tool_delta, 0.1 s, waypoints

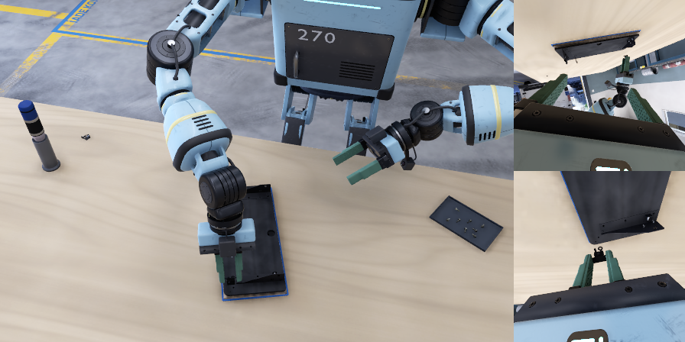R -50 885 544, 5 94 -35, 100 -2 10, 24. L 207 796 769, -85 43 -30, 11 -42 -90, 110. Base. Camera 959, 0 72 69, 100 -1 0

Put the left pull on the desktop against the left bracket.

R503499513500500500494 L500500501500501499500 B500500500
